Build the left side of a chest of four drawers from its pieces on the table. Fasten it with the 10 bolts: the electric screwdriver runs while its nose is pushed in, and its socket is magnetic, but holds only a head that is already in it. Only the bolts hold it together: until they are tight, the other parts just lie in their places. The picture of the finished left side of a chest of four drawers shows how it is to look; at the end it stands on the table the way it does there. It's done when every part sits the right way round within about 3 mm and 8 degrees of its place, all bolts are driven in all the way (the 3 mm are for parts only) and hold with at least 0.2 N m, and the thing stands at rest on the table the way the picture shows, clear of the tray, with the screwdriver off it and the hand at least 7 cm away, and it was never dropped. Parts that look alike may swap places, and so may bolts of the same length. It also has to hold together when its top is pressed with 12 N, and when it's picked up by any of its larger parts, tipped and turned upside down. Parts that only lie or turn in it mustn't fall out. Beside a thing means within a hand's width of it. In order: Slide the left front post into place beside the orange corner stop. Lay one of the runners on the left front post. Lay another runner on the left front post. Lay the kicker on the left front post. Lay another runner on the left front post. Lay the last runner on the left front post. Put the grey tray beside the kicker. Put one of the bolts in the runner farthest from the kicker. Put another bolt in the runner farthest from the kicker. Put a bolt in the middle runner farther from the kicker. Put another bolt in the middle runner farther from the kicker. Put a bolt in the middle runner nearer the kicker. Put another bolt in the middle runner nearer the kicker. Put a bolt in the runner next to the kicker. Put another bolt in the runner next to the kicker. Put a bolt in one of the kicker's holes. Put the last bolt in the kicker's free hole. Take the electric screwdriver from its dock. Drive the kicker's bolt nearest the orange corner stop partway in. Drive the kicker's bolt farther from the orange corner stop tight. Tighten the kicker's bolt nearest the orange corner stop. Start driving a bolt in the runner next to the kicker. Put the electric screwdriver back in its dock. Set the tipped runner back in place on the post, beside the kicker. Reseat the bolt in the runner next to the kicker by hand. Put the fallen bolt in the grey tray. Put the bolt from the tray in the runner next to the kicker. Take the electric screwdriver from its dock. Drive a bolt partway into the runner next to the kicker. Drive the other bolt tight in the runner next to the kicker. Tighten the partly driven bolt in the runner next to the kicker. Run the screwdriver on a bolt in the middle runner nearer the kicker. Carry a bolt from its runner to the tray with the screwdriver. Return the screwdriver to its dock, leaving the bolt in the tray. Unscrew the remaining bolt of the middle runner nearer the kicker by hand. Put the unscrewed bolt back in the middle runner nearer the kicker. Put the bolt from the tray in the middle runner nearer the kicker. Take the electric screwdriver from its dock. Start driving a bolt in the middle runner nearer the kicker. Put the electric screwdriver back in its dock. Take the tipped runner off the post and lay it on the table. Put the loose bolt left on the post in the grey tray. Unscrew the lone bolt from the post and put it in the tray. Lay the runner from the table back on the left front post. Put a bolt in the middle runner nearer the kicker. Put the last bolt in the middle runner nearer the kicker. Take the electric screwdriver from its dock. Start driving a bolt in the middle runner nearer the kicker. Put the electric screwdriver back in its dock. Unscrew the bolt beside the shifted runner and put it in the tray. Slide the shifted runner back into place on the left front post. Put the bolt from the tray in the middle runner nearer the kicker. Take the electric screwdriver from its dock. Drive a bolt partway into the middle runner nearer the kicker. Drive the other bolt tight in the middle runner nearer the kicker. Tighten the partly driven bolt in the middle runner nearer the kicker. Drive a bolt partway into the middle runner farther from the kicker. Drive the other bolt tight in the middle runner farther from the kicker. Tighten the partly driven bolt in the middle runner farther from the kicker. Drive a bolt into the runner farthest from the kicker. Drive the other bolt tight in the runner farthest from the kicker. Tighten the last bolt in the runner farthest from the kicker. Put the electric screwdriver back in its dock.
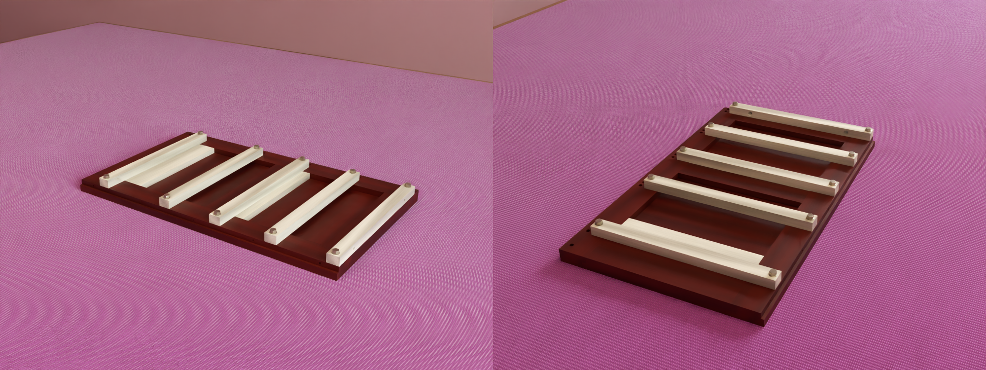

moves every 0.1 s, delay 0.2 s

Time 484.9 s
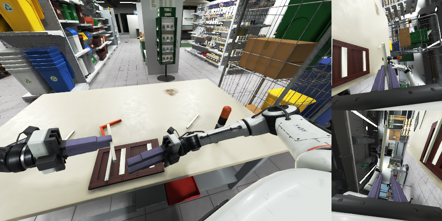C538 R471587292413481454484598490030e594563319 L450580315585529544525404515011e373546213 E472538

R476485473
R469487479499500501500
R467488482
R467488483e470514504
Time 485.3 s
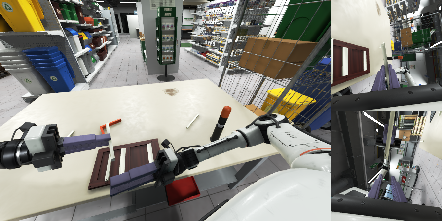C538 R464579277416469456472595485030e589571318 L450579314584531544526405517011e373544213 E472538

R468488483
R470490485
R478493489
R486496494
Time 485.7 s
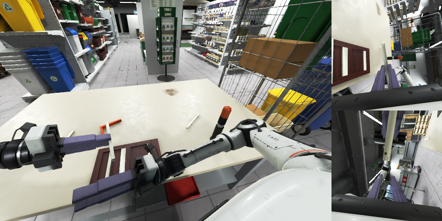C538 R450574269416468456472595484030e577578320 L450579314584531544526405517011e373545213 E472538

R494499498
hold
R500500500
hold
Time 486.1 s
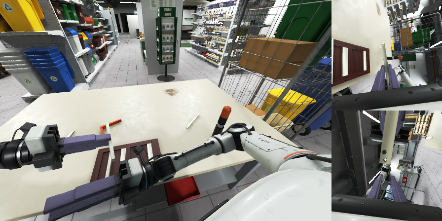C538 R443571266416468456472595484030e570582319 L450579314584531544526405517011e373545213 E472538

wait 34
R502501502
R510503506
R519506510 L500501501500500501500
R530506515 L500505501499501504500
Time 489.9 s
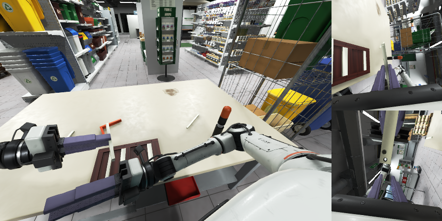C538 R444572266416468456473595484030e571582319 L450579314584531544526405517011e373545213 E472538

R537504519e533476502 L501510502497501508500
R539499520 L501516504496501513500e503479515
R535495518e531475498 L500520505495502516500
R526496512 L499523505494502518500e507472522
